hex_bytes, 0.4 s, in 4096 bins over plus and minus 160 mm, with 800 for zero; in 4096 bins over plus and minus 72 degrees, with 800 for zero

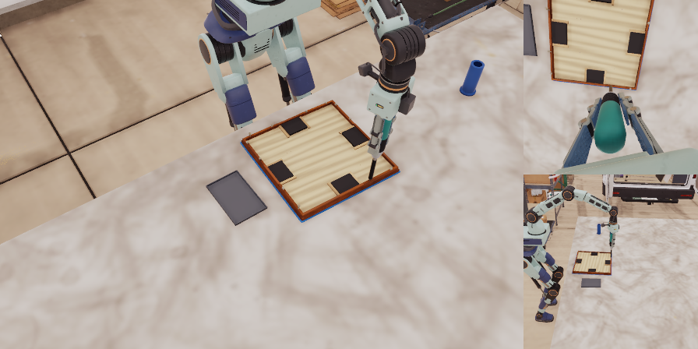R 268 931 852, 0 100 0, 61 0 79, 35. Base. Camera 1099, -1 78 63, 100 1 0

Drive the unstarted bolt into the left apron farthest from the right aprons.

801800748800800800FFA800800800
